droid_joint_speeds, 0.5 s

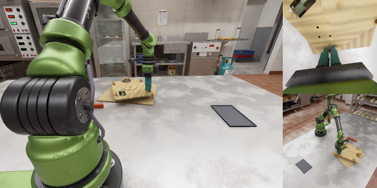R joints 3 42 -27 88 4 65 47, 448 -175 58, 0 0 -100, 98 -19 0, 11. Camera -174 -122 314, 90 -2 -43, -3 -100 -1

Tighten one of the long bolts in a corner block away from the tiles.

[0.19, -0.07, 0.28, 0.03, -0.23, -0.06, -0.95, 0.88]
